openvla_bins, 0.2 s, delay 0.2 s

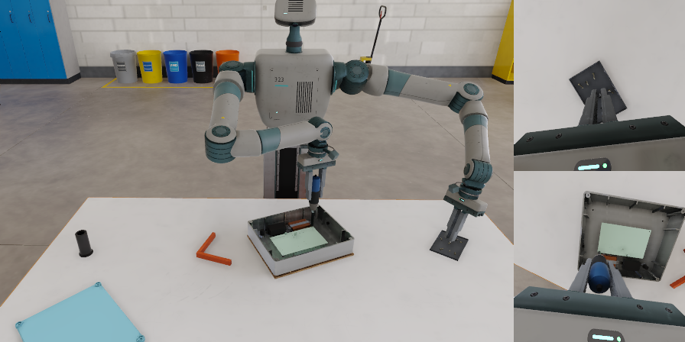R 211 88 1415, 0 89 45, -93 18 -34, 37. L 704 238 1398, -18 91 36, -48 -41 78, 10. Base. Camera 896, -1 -89 -46

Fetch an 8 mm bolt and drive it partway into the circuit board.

128 128 128 128 128 128 0 128 128 128 128 128 128 20 128 128 128
